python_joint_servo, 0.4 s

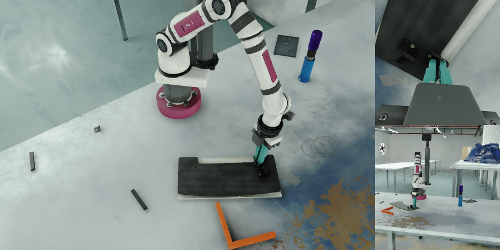R joints -57 42 105 -17 40 101, 225 318 29, 3 -7 -100, -75 -66 2, 6. Camera 812 264 857, -63 -18 -76, -21 98 -6
arm.servo_j([-0.998, 0.739, 1.840, -0.303, 0.703, 1.767])
arm.gripper.move(0.006)

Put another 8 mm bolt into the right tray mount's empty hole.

arm.gripper.move(0.021)
